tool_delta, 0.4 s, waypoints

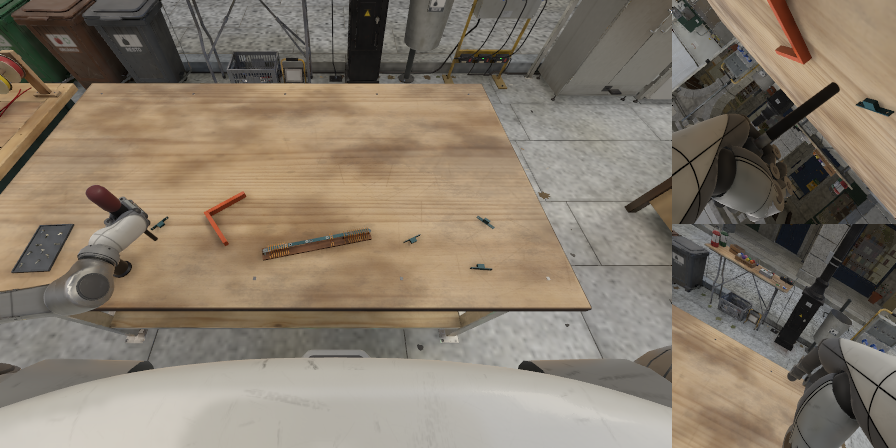R 152 117 541, -13 99 0, 2 1 100, 74, tips 9 -10 133, 16 112 134, 7 47 81, -11 43 71. L -525 529 382, -65 2 76, -76 -12 -64, 0, tips 23 -66 114, 22 -45 69, 6 -43 70, -11 -39 65. Base. Head 0 58. Camera 685, 0 85 53, 100 0 0

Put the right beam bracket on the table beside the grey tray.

R565491517509552510501t500500500i500500501m500500500r501500500 L499500500500501500500t501496497i500495493m500491496r499493492
